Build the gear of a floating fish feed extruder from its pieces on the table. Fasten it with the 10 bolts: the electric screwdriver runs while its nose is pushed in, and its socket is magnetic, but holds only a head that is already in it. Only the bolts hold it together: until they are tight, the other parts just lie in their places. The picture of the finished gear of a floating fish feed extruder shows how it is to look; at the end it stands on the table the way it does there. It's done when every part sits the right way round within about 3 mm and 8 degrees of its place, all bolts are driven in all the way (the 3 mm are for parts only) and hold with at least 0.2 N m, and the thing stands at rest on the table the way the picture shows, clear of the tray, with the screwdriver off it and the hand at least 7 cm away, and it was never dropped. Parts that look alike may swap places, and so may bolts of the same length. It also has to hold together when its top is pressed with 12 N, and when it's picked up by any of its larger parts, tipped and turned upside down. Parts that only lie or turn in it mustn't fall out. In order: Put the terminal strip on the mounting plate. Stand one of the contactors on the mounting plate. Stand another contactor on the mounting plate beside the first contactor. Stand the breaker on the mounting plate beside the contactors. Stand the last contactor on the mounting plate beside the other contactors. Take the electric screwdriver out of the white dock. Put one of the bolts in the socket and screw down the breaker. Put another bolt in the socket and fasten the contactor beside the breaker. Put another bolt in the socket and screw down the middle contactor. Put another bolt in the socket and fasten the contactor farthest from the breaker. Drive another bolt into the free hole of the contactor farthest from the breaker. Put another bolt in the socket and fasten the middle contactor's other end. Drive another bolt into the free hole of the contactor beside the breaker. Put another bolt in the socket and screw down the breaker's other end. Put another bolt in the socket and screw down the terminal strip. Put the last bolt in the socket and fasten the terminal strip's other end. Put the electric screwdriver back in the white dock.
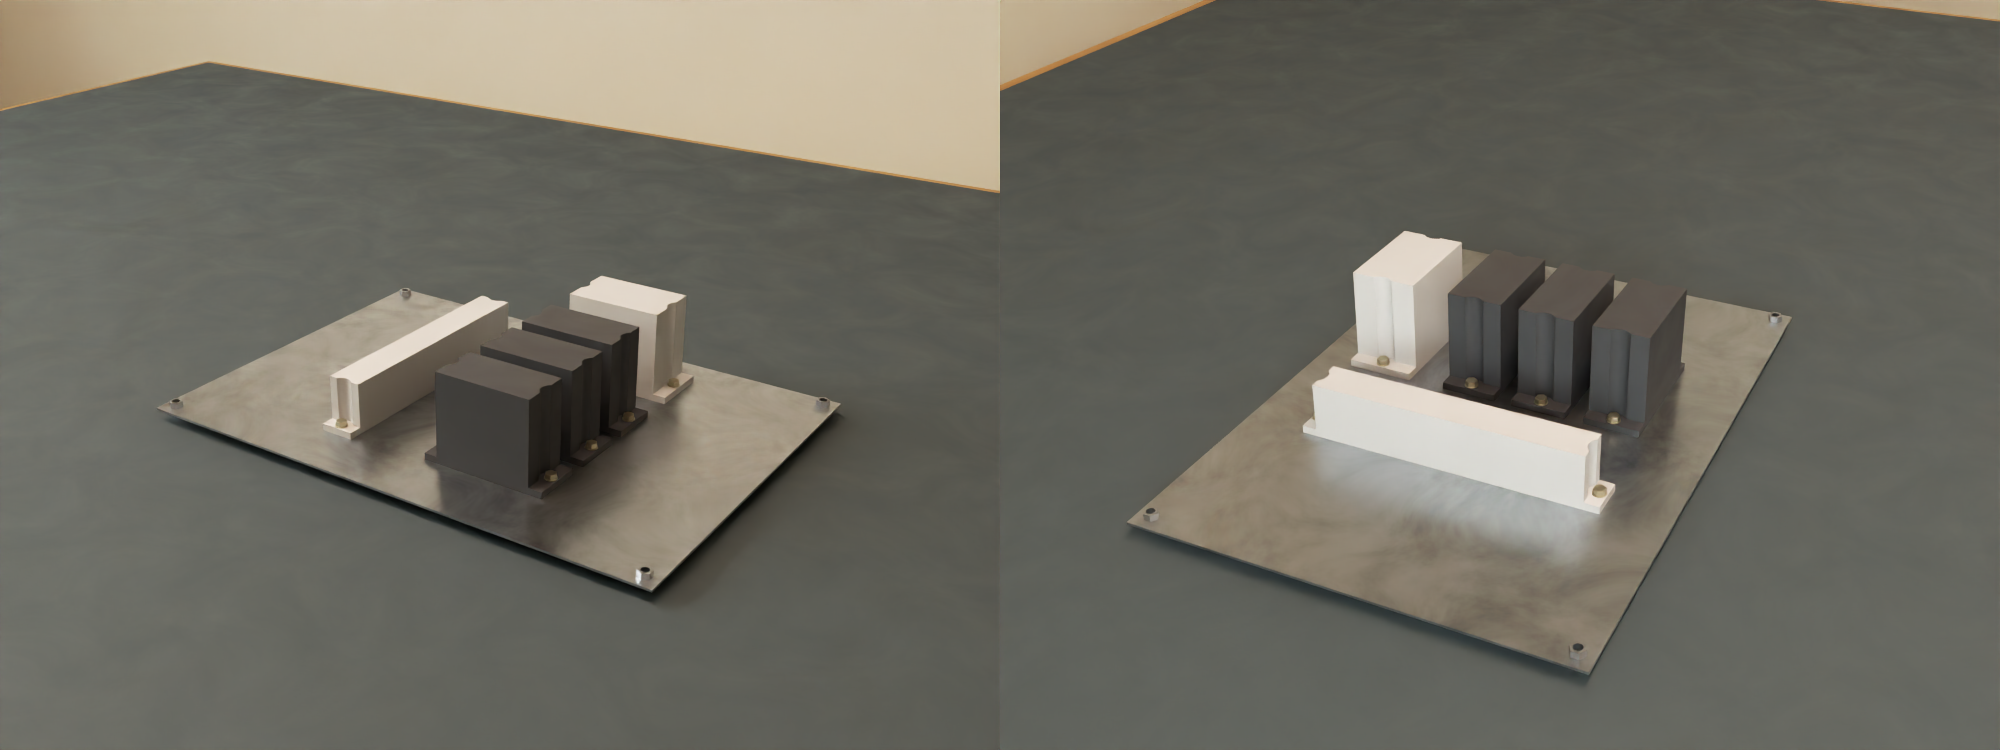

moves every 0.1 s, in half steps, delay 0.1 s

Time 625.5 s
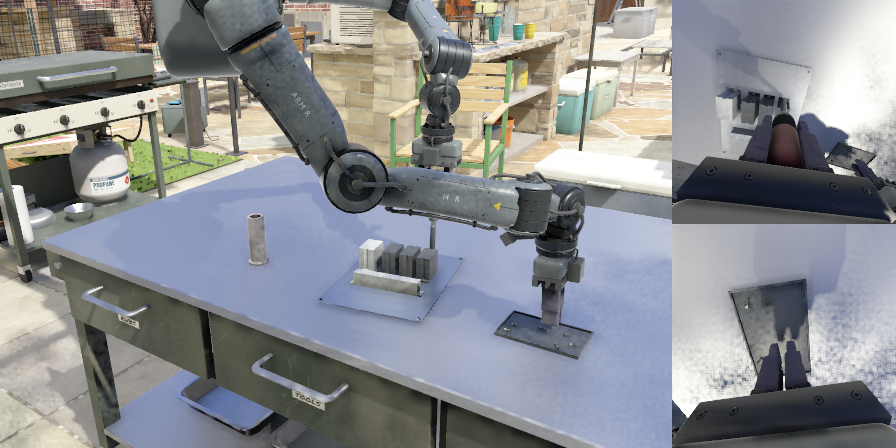C522 R592647494504600497555500583010e504573479 L549614564497600496590501456034e542513633

L504492507495500503500
L509490515491500504500
L510492515491500504500
L507496512493500504500
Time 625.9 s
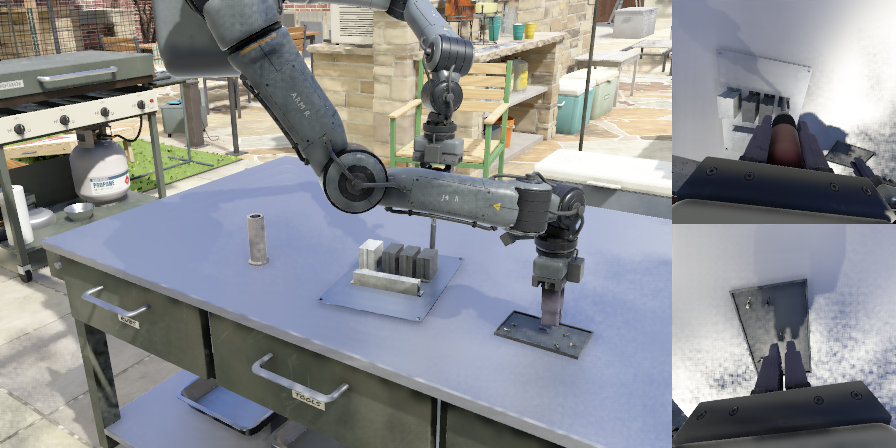C522 R592647494504600497555500583010e504573479 L550613566495599491590501456034e540513638

L506496508495500503500
hold
L502498501
hold
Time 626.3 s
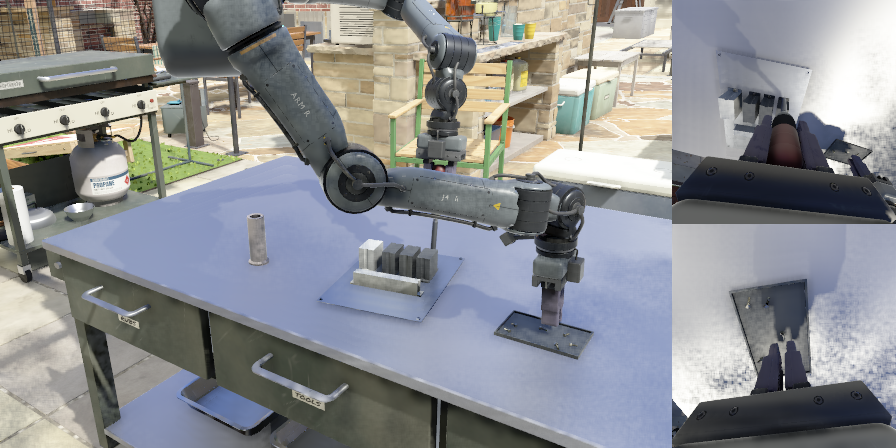C522 R592647494504600497555500583010e504573479 L551613567493599488590501456034e539513640

hold
hold
hold
hold
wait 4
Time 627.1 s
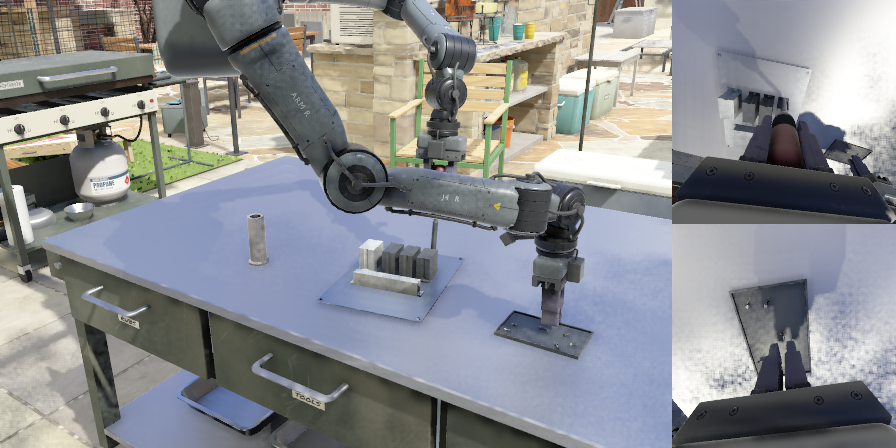C522 R592647494504600497555500583010e504573479 L551613567493599488590501456034e539513640

hold
hold
hold
hold
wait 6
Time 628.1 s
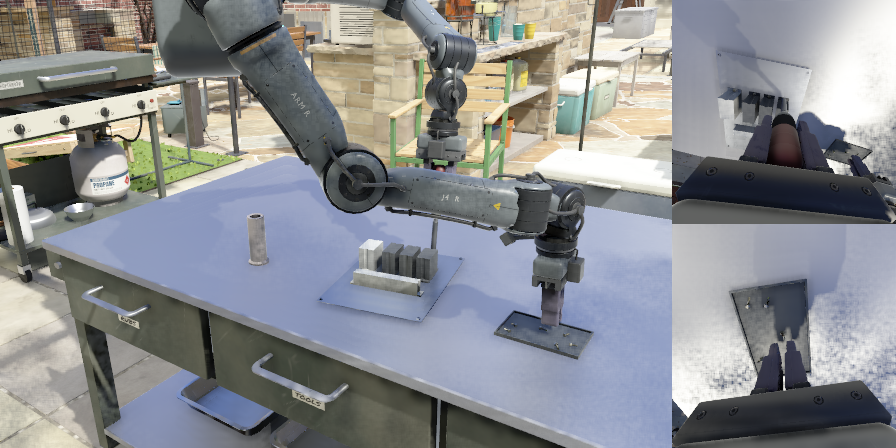C522 R592647494504600497555500583010e504573479 L551613567493599488590501456034e539513640

hold
hold
hold
hold
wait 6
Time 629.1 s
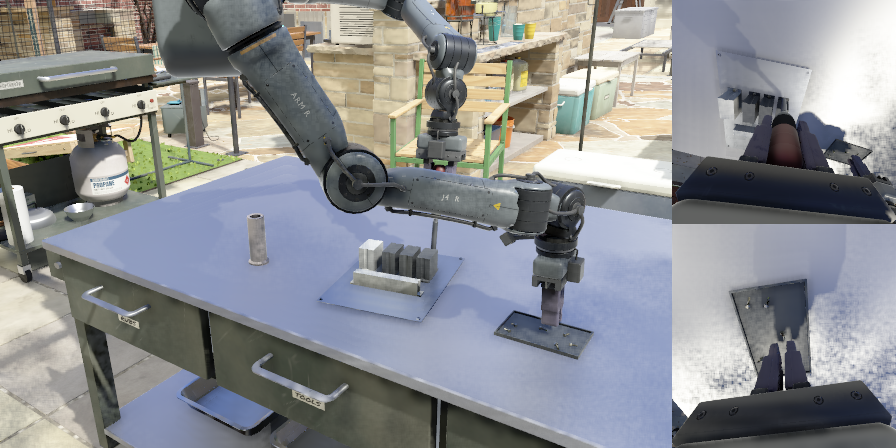C522 R592647494504600497555500583010e504573479 L551613567493599488590501456034e539513640

hold
hold
hold
hold
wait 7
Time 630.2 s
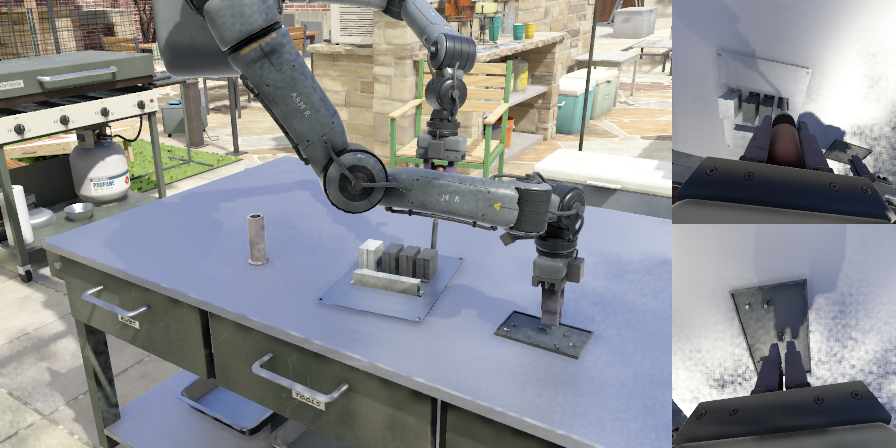C522 R592647494504600497555500583010e504573479 L551613567493599488590501456034e539513640

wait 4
L500500500
L498500499
L499502498
L499502496
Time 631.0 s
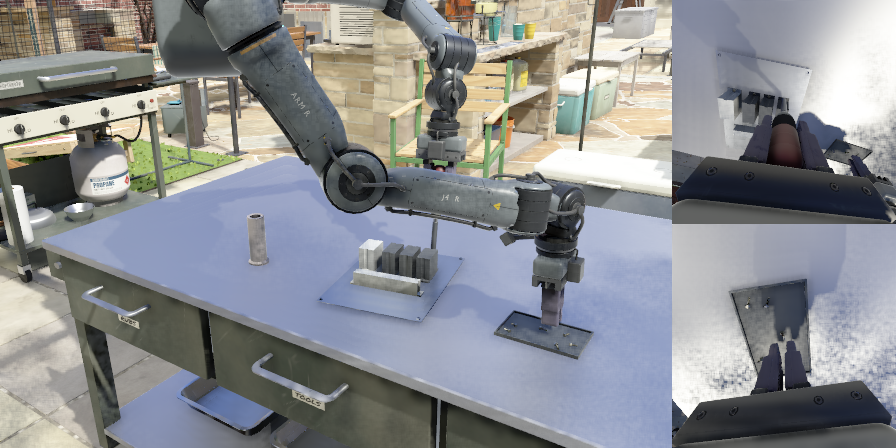C522 R592647494504600497555500583010e504573479 L551613567493599488590501456034e539513640

L499502496
L499502496
L499504498
L500504500
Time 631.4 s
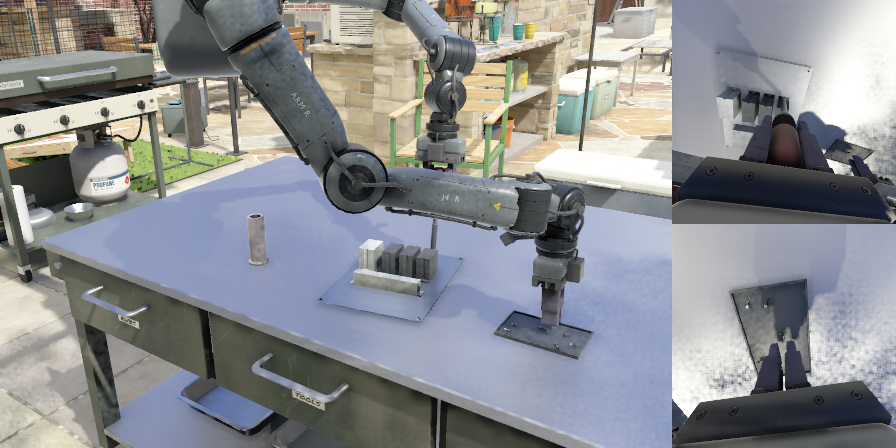C522 R592647494504600497555500583010e504573479 L550614566493599488590501456034e540514639

L499502502
L501498504
hold
hold
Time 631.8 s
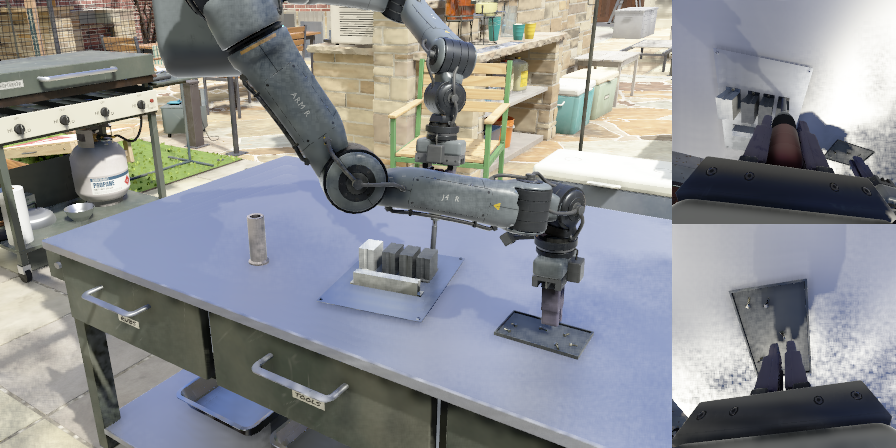C522 R592647494504600497555501583010e504573479 L550614566493599488590501456034e539514640

L500498500500500500500
L499498498
hold
L499498498
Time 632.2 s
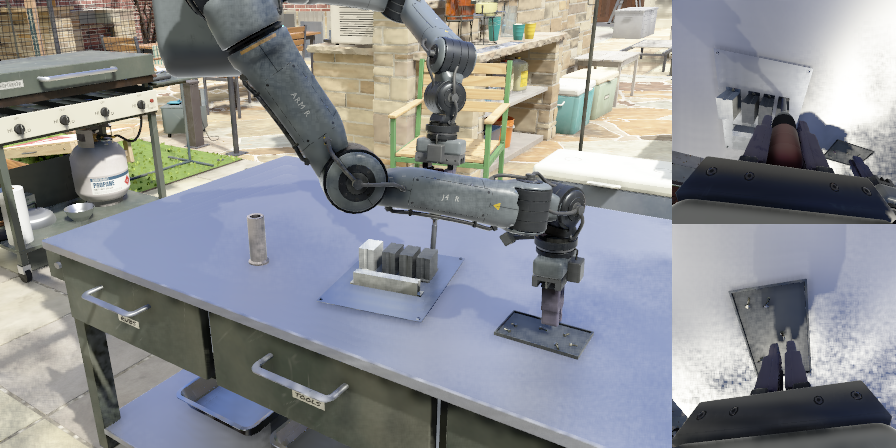C522 R592647494504600497555500583010e504573479 L550614566493599488590501456034e539514639

L499498502
L501498504
L503498505
hold
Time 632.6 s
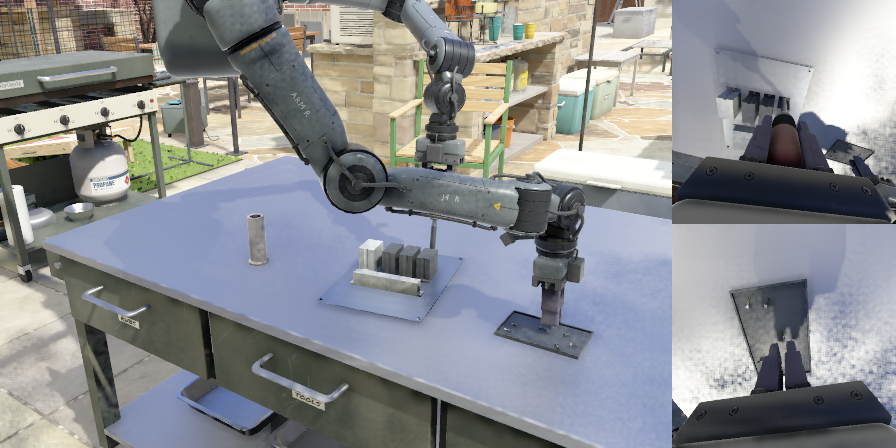C522 R592647494504600497555500583010e504573479 L550614567493599488590501456034e539514640

L499498496505500497500
L495498488509500496500
L494500482510500494500
L494500484507500496500
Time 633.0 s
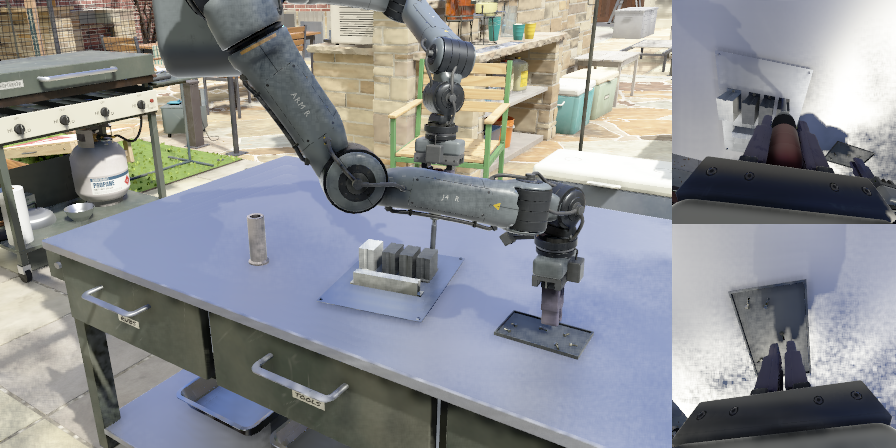C522 R592647494504600497555501583010e504573479 L550614565495600493590501456034e541514635

L496502491503500497500
L499502496
hold
hold
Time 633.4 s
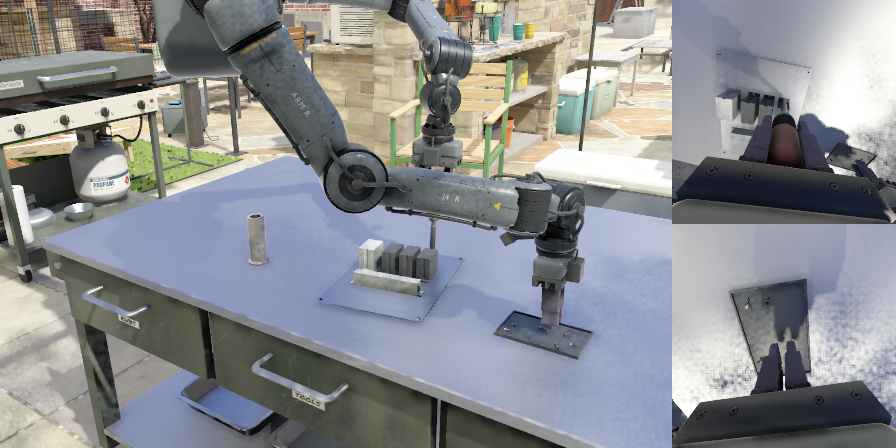C522 R592647494504600497555500583010e504573479 L549614564497600496590501456034e542514633

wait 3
L501500496
L501496496
L500494500496500501500
L502494507493500502500
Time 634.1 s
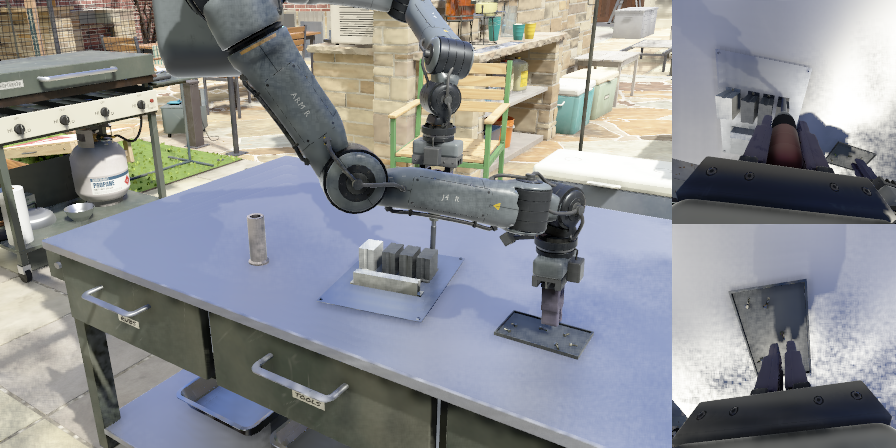C522 R592647494504600497556501583010e504573479 L549614564497600495590500456034e542514634

L507492512493500504500
L509492515491500504500
L507494512493500504500
L504498509495500503500
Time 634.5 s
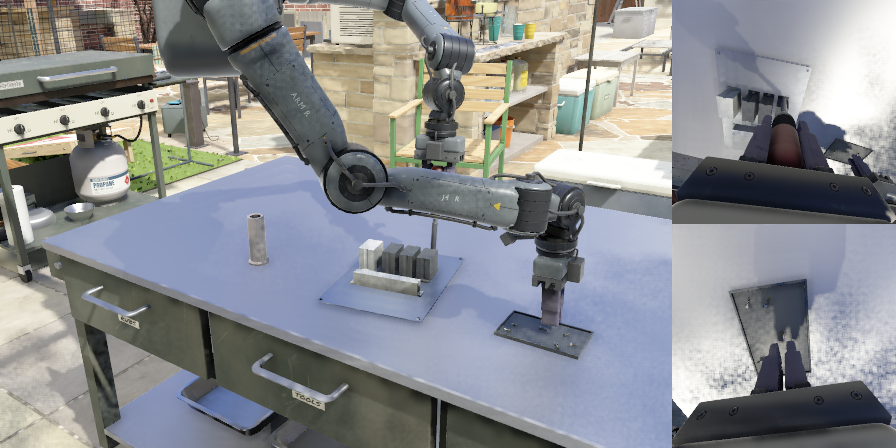C522 R592647494504600497555500583010e504573479 L550613566494599489590501456034e539513640

L501498504
hold
hold
hold
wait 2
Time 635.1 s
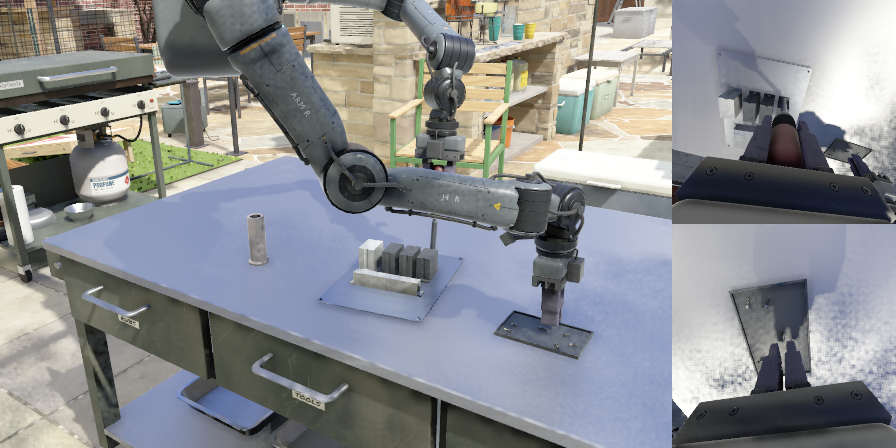C522 R592647494504600497555500583010e504573479 L550613567494599488590500456034e539513641

hold
hold
hold
hold
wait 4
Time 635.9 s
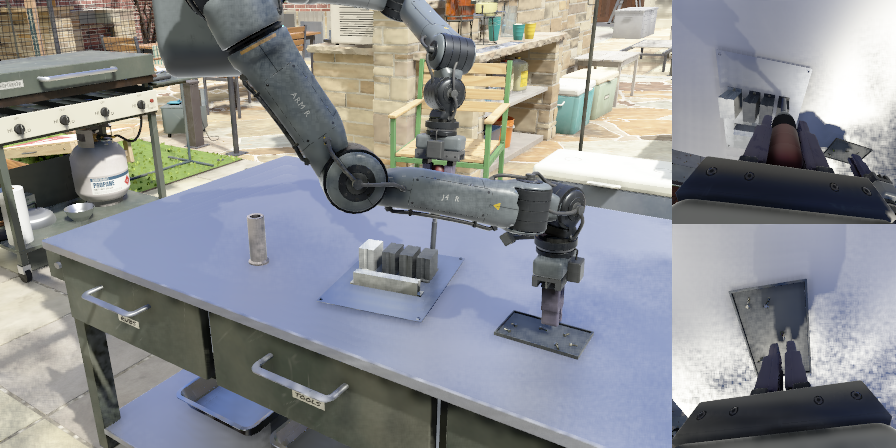C522 R592647494504600497555500583010e504573479 L550613567494599488590500456034e539513641

hold
hold
hold
hold
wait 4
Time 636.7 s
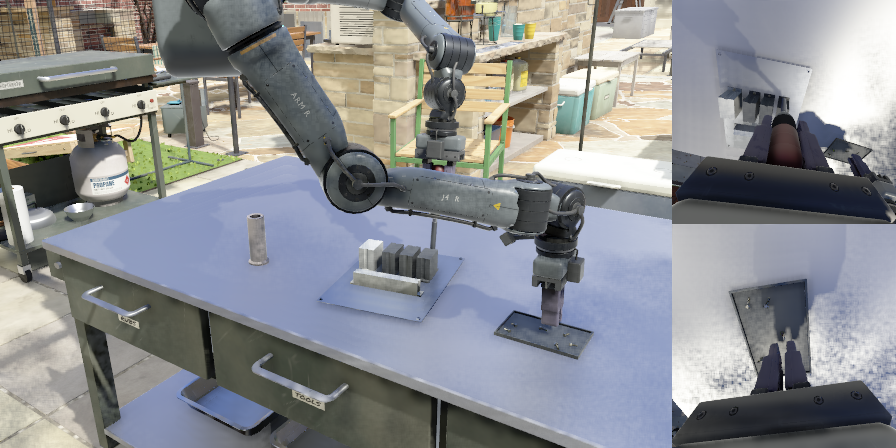C522 R592647494504600497555500583010e504573479 L550613567494599488590500456034e539513641

hold
hold
hold
hold
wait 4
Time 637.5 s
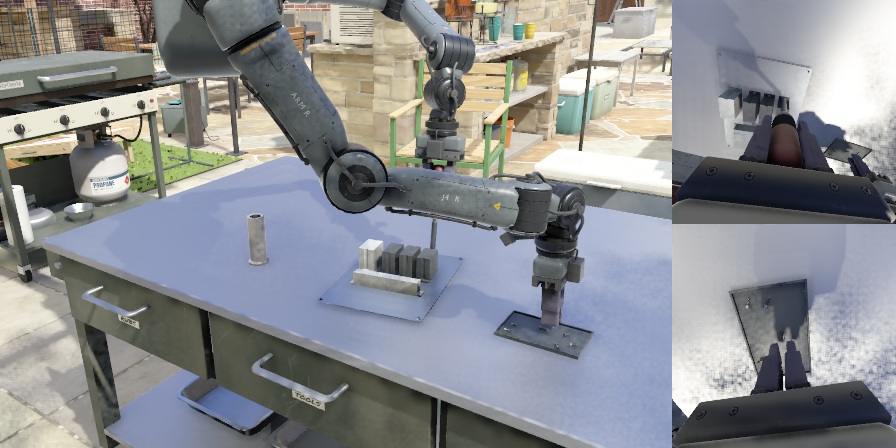C522 R592647494504600497555500583010e504573479 L550613567494599488590500456034e539513641

hold
hold
hold
hold
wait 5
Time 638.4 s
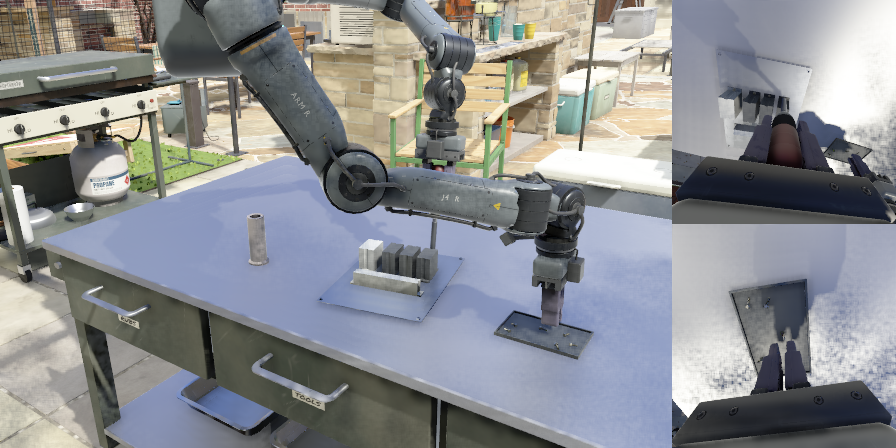C522 R592647494504600497555500583010e504573479 L550613567494599488590500456034e539513641

hold
hold
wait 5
L502498499
L501500498
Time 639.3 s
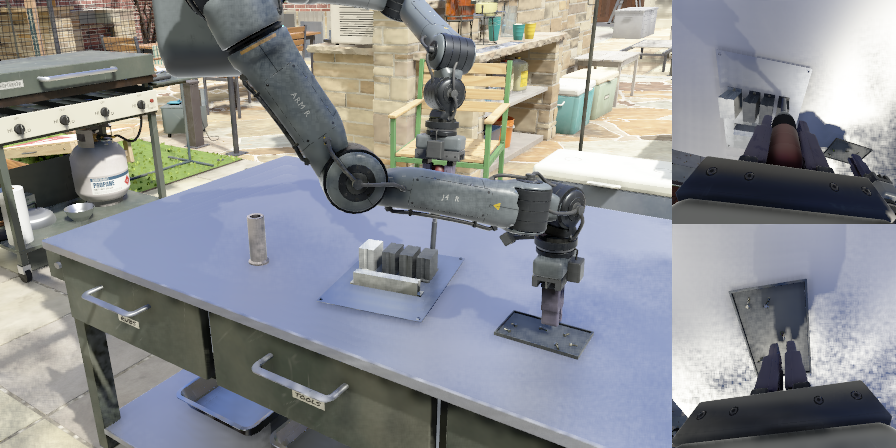C522 R592647494504600497555500583010e504573479 L550613567494599488590500456034e539513641

L499502496
L497504495
L499504498
L500504500
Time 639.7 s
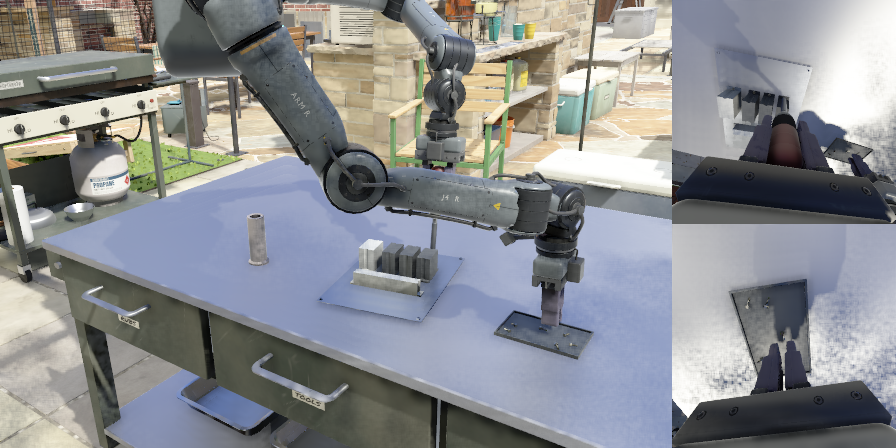C522 R592647494504600497555501583010e504573479 L550613566494599487590500456034e539514640

L499504502
L499502502
L501502502
L503502505
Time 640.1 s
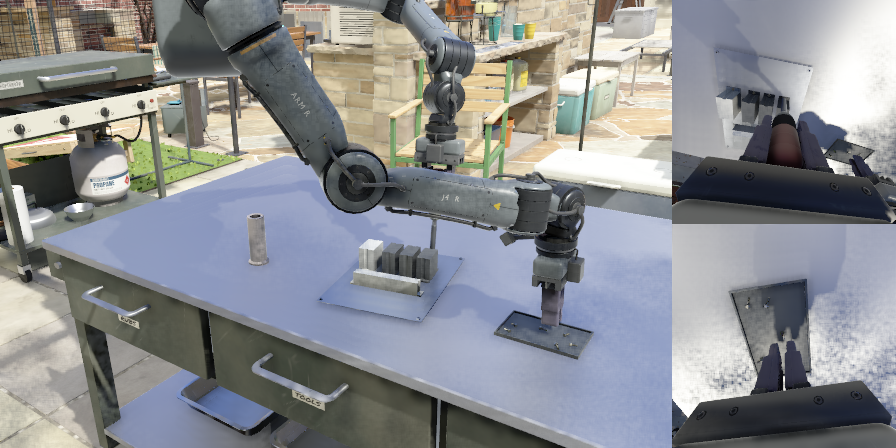C522 R592647494504600497555500583010e504573479 L550614566494599487590500456034e539515640

hold
L501498502
L500496500502500501500
L499494498
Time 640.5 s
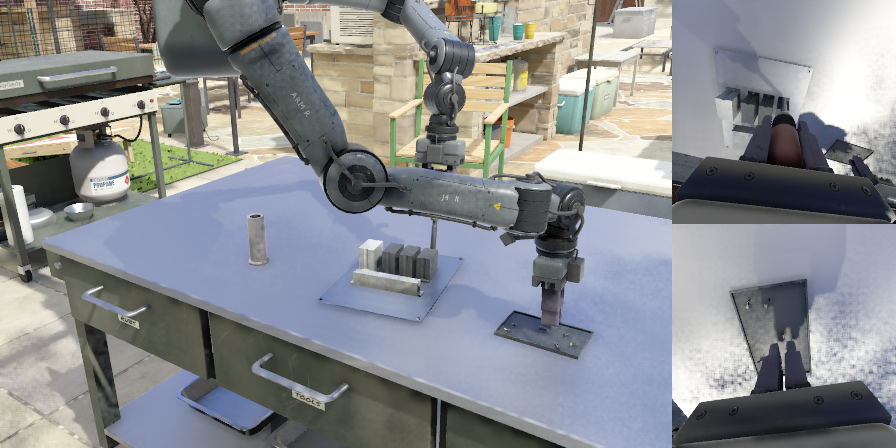C522 R592647494504600497555500583010e504573479 L550615567493599487590500456034e539515640

L497496495
L499498496
L500498500
L501498504e501494502
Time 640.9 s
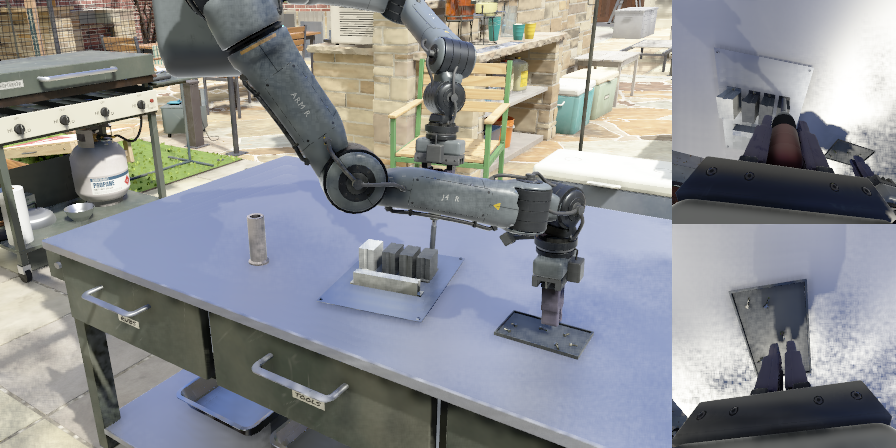C522 R592647494504600497555501583010e504573479 L550614566493599488590501456034e539515639

L503500505
hold
L499500496505500497500
L495498488510500494500
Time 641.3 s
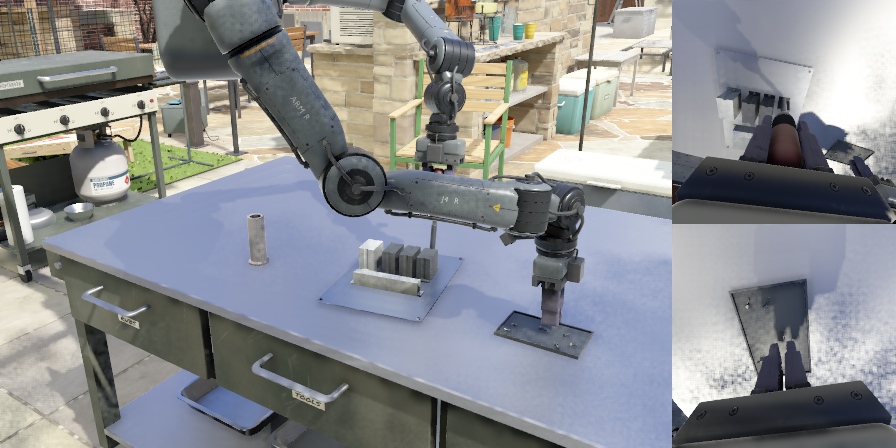C522 R592647494504600497556500583010e504575480 L550614567493599488590501456034e540514639

L494500484510500494500
L494502484509500496500
L497504489505500497500
hold
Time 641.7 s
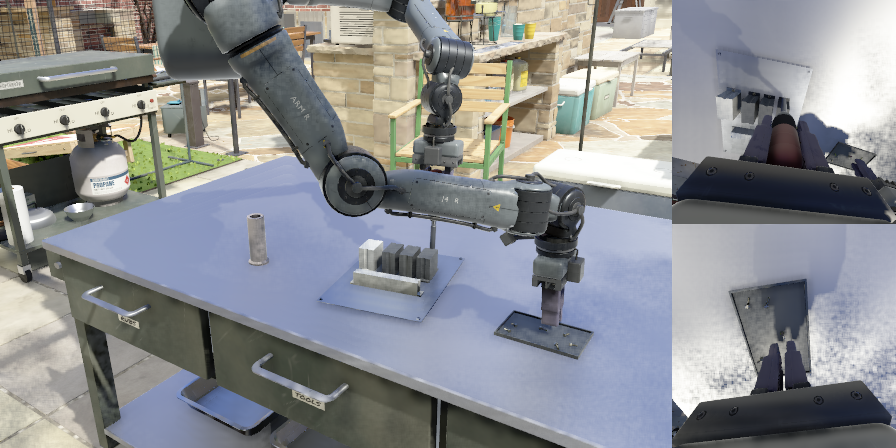C522 R592647494504600497555500583010e504574480 L549614564497600496590501456034e543514632

hold
hold
hold
hold
hold
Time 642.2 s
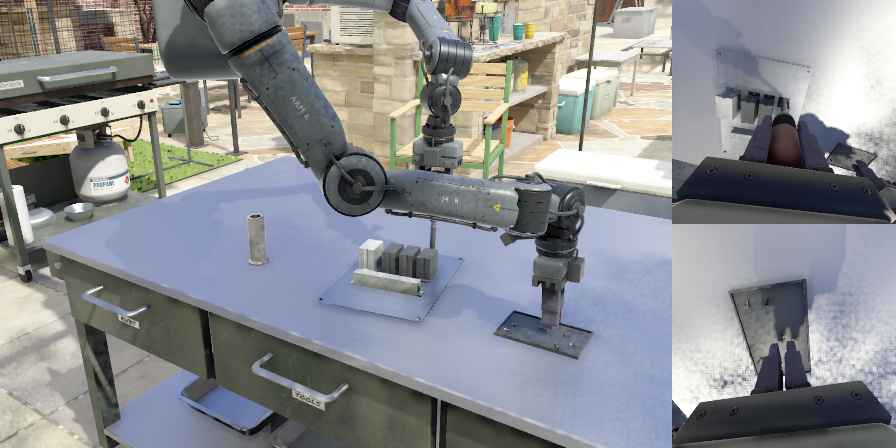C522 R592647494504600497555500583010e504574480 L549614563497600497590501456034e543514632

L499500498
L501498498
L501496502496500501500
L504492507493500502500
L509490513491500504500
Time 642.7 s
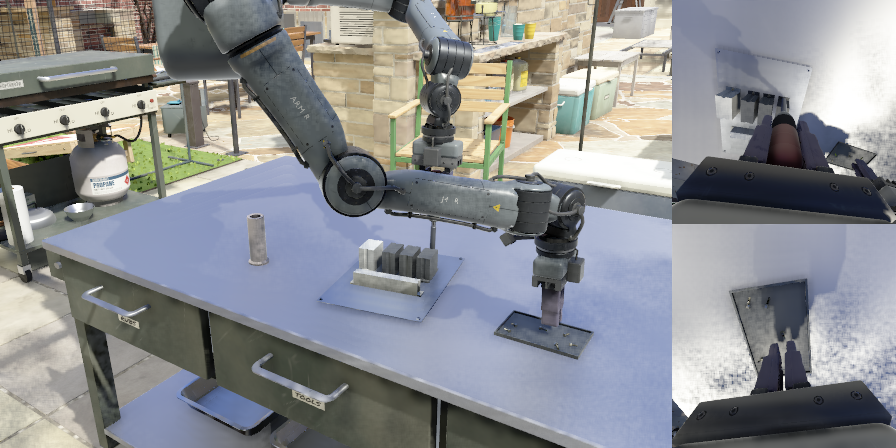C522 R592647494504600497556501583010e504575480 L549614564497600494590501456034e542513634

L510492515490500506500
L507496512493500504500
L502498509495500503500
L501498504
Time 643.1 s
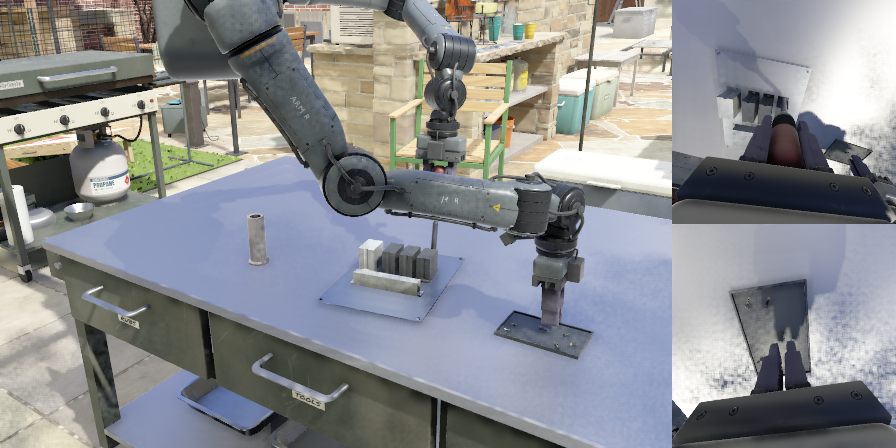C522 R592647494504600497555500583010e504575480 L551613567493599488590501456034e539513640

hold
hold
hold
hold
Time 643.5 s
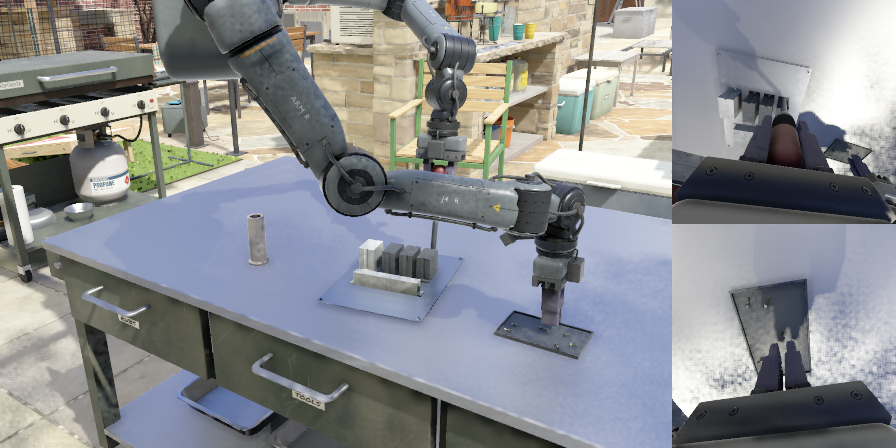C522 R592647494504600497555500583010e504575480 L551613567493599488590501456034e539513640

hold
hold
hold
hold
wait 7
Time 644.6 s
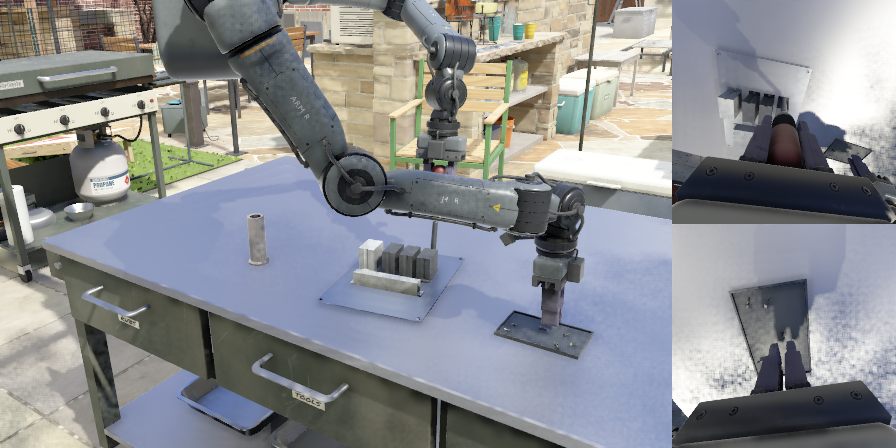C522 R592647494504600497555500583010e504575480 L551613567493599488590501456034e539513640

hold
hold
hold
hold
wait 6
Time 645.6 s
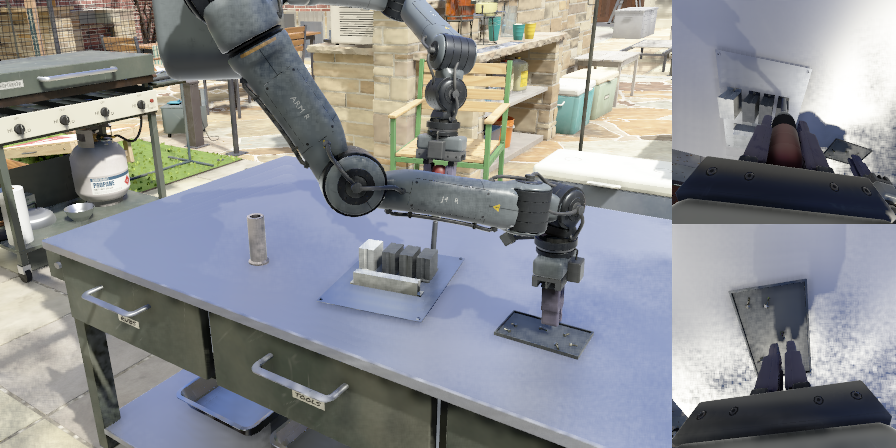C522 R592647494504600497555500583010e504575480 L551613567493599488590501456034e539513640

hold
hold
hold
hold
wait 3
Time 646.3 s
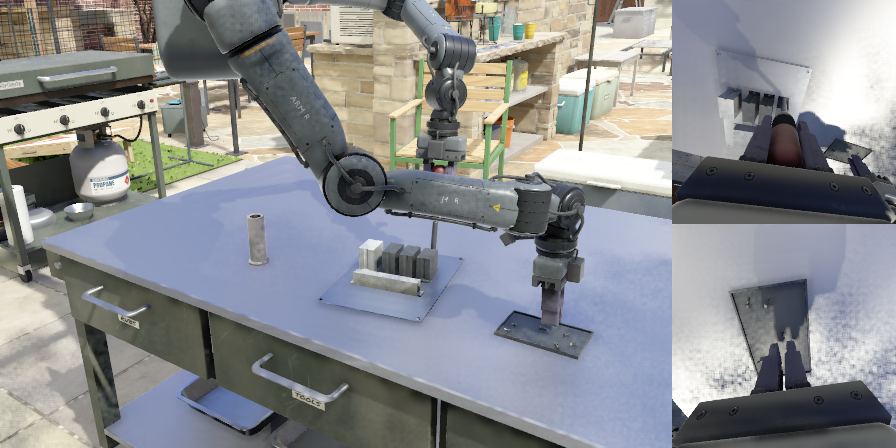C522 R592647494504600497555500583010e504575480 L551613567493599488590501456034e539513640

hold
hold
hold
hold
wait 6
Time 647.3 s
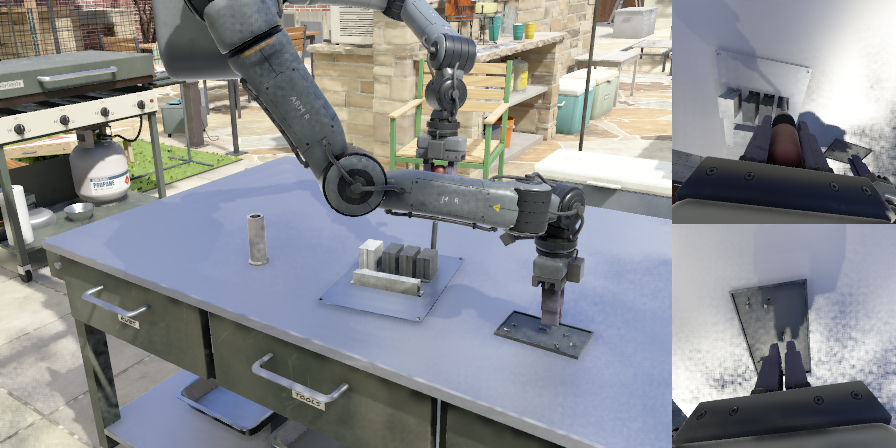C522 R592647494504600497555500583010e504575480 L551613567493599488590501456034e539513640

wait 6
L501500498
L501500496
L499502496
L497502495
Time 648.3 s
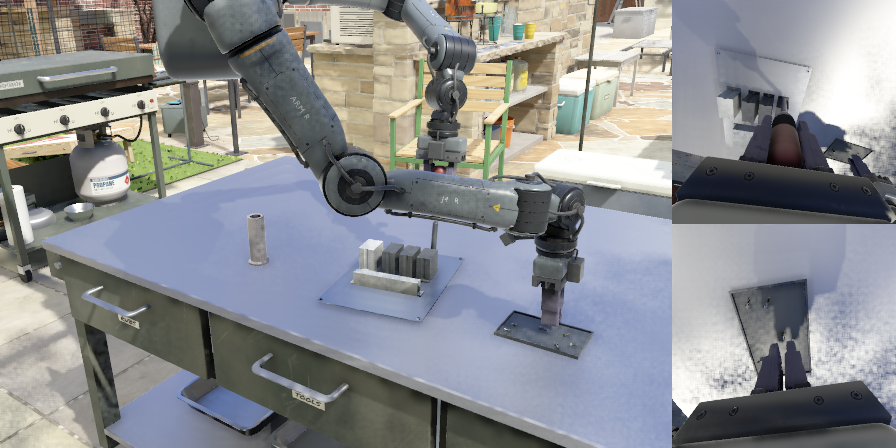C522 R592647494504600497555501583010e504575480 L551613566493599488590501456034e539514640

L497502497
L499502498
L500502500
L501502502
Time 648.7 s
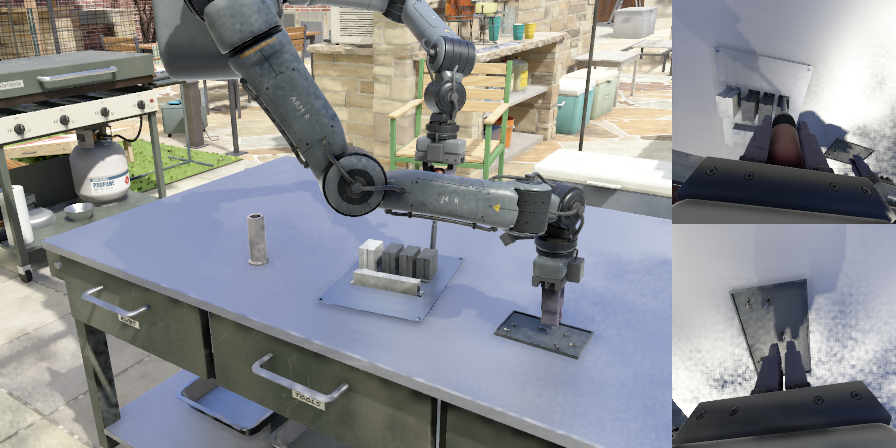C522 R592647494504600497555501583010e504575480 L550614566493599488590501456034e540514639

hold
L501500504
hold
L501498502
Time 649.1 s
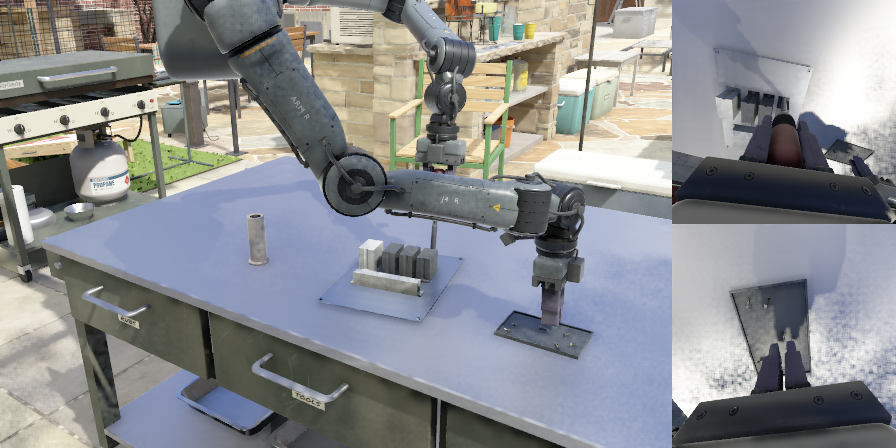C522 R592647494504600497555500583010e504575480 L550615566493599488590501456034e539514640

hold
L501496498
L499496496
hold
L500500500
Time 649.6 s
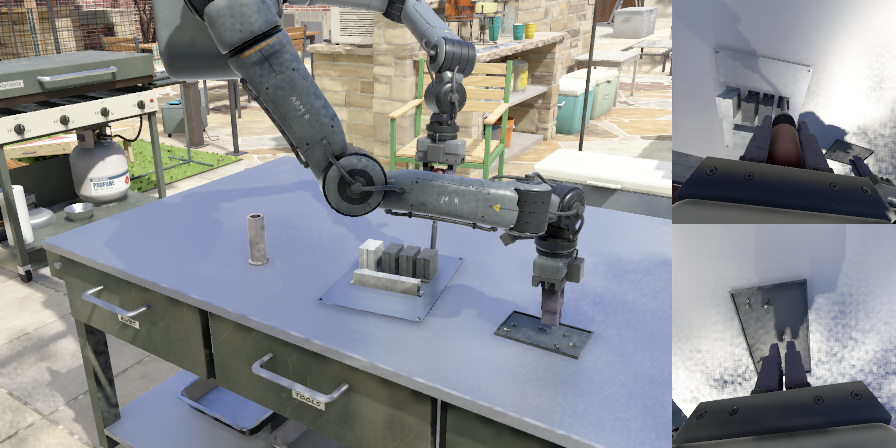C522 R592647494504600497555500583010e504575480 L550614566493599488590501456034e540514639

L503500505
L502500507
hold
L499500496505500497500
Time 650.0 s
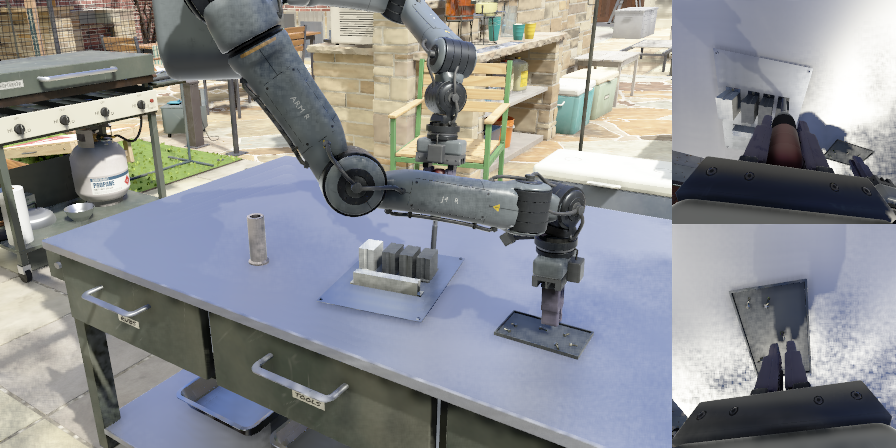C522 R592647494504600497555500583010e504575480 L551614567493599487590501456034e539514640

L495498488512500495500
L494498484512500493500
L494498484510500494500
hold
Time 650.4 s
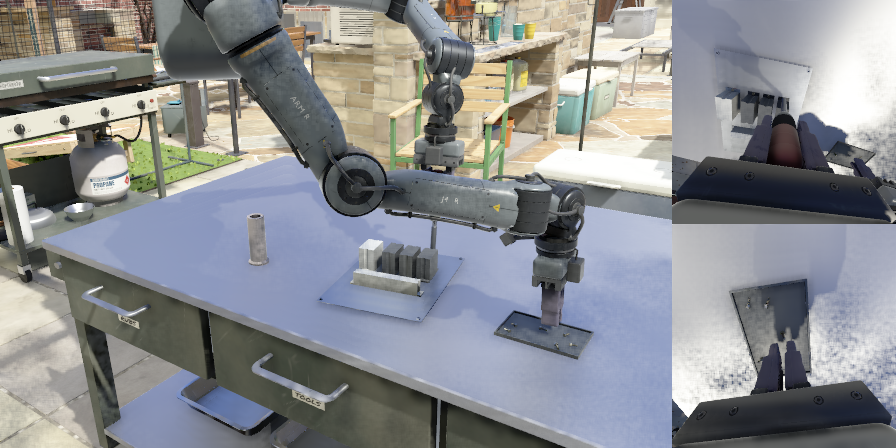C522 R592647494504600497556501583010e504575480 L549615564497600494590500456034e542514633

hold
hold
hold
hold
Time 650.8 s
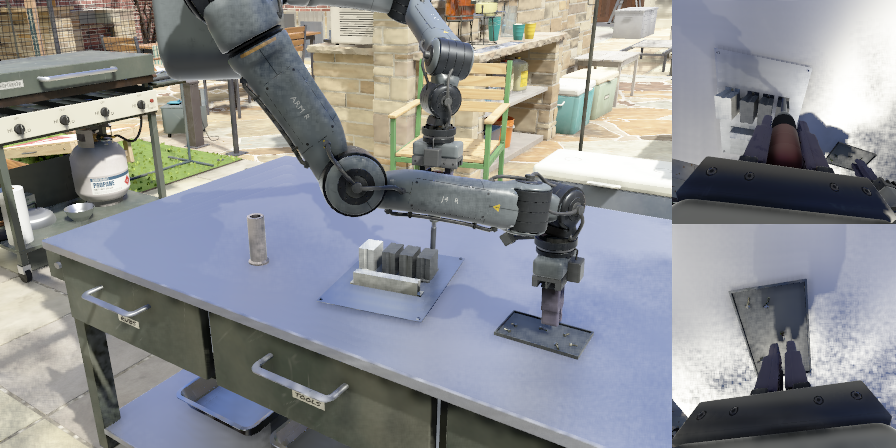C522 R592647494504600497555500583010e504575480 L549615563497600495590501456034e542514633

hold
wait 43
R500506500 L500500500
R499516502 L499504498502500499500
R501518502 L497506497e503498488
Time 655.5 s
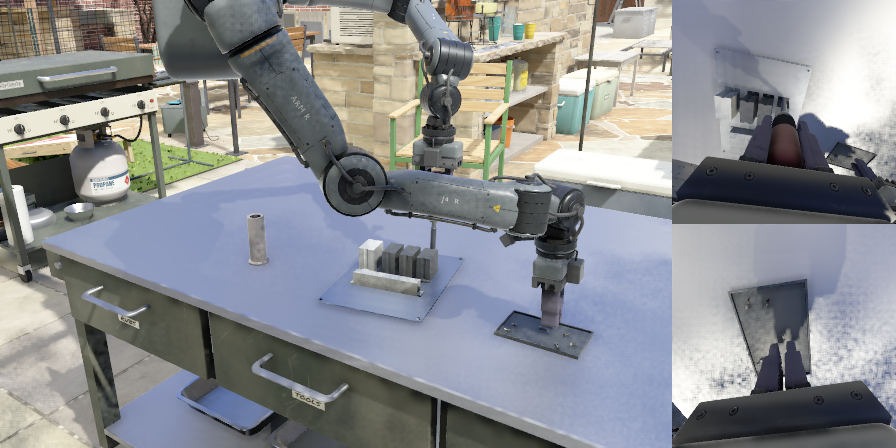C522 R592649495504600497555501583010e504574479 L549615563498600496590501456034e542515632

R502516501 L499506498
R502514501501500498500 L501506498
R500512500501500498490 L500506500
R501508498 L498508499
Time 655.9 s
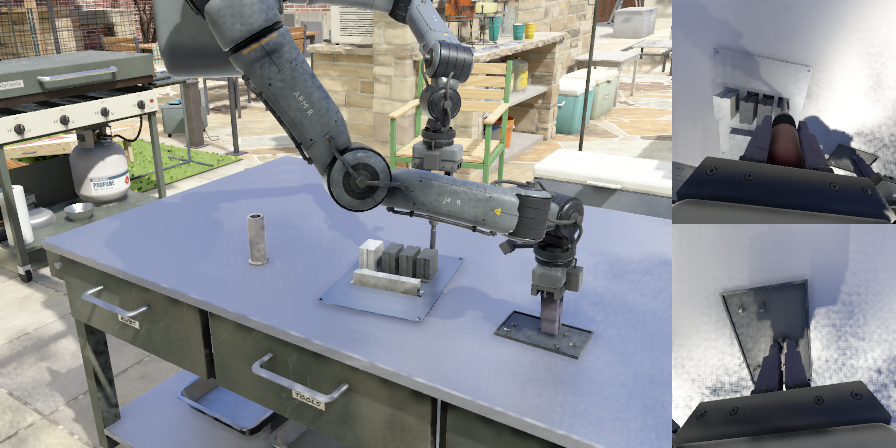C522 R592652495504600497555500583010e505573479 L549616563497600497590501456034e543515631

hold
hold
hold
hold
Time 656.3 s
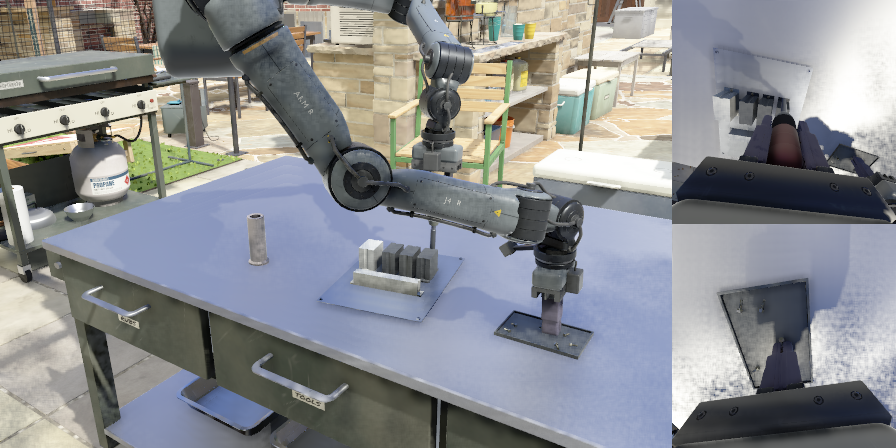C522 R592652495505600497556500583001e506573479 L549616563497600497590501456034e543515631

hold
L499504502
hold
L499506502
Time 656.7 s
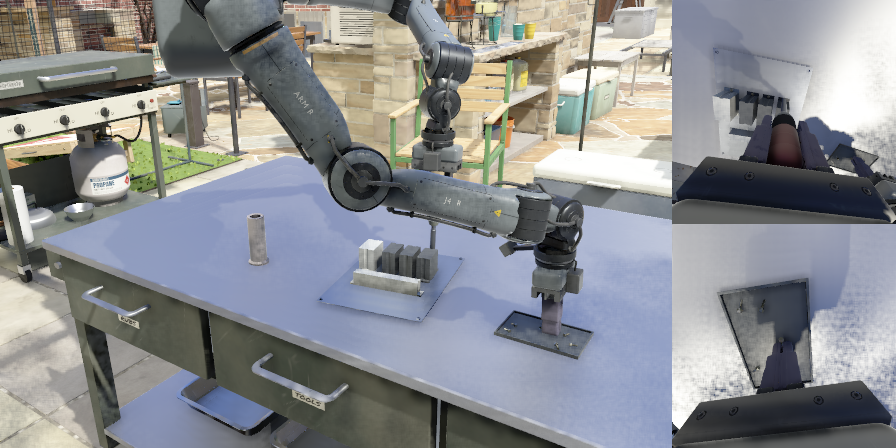C522 R592652495505600497556500583001e506573479 L549616563497600496590501456034e543515631

hold
hold
L498506501
R498492499
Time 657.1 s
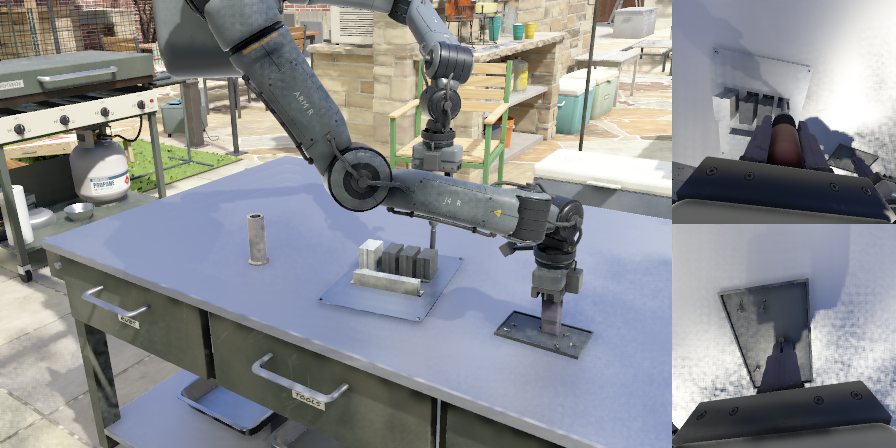C522 R592652495504600497556500583001e506573479 L549616563497600496590501456034e542515631

R499478498
R501470498
R502470501 L500506500
R498470501
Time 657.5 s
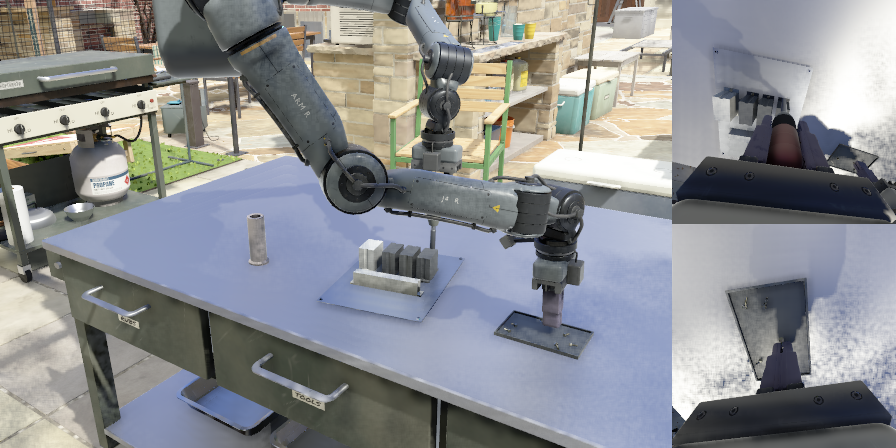C522 R592647494505600497556500583001e504574479 L549617563497600496590501456034e542515631

R496468501500496500500 L498506501
R489472501501480496500
R483478502504460491500
R477488502506446487500
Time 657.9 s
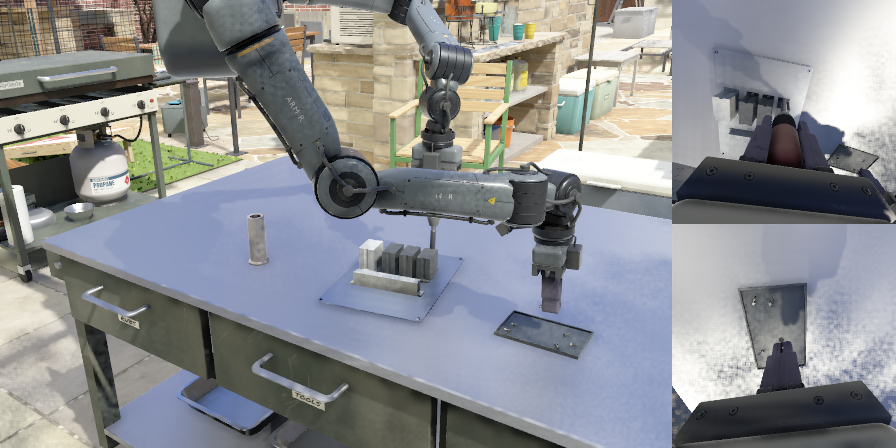C522 R590640495509600500541497591001e499577479 L549617563497600496590501456034e542515631

R475496502507442483500
R473498501505442483500 L499506502
R473496501501442482500e463514469
R475496502499442479500
